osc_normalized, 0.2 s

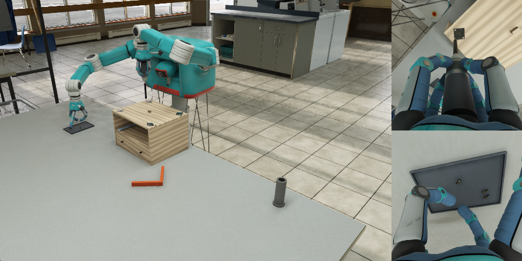R 537 -295 804, 0 0 -100, 54 -84 0, 9, tips 0 -11 111, 96 0 108, 0 11 111, -96 0 108. L 328 67 1106, 2 2 -100, 0 100 2, 22, tips 0 15 122, 17 0 122, 0 -20 122, -19 0 122. Base. Camera 1450 1383 1588, -68 -59 -43, -65 76 0

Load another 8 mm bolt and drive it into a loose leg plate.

[0.000, 0.000, 0.000, 0.000, 0.000, 0.000, 0.85, 0.000, 0.000, 0.000, 0.000, 0.000, 0.000, 0.000, 0.000, 0.000, 0.000, 0.000, 0.000, -0.006, 0.013, -0.006, 0.000, 0.000, 0.000, 0.89, 0.000, 0.000, -0.006, 0.000, 0.000, -0.006, 0.000, 0.000, 0.000, 0.000, 0.000, -0.006, 0.000, 0.000, 0.000]
